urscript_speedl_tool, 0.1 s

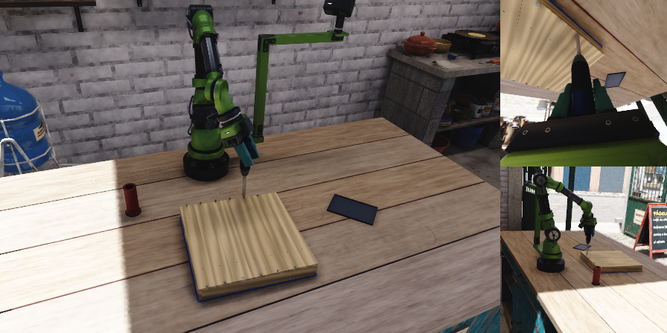R 30 554 895, 47 86 -19, 38 0 92, 36. Camera 751, 3 55 84, 100 -5 0

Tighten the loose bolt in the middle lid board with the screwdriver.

speedl(in_tool([0.000, 0.000, 0.000, 0.00, 0.00, 0.00]), a=5)
rq_move(255)
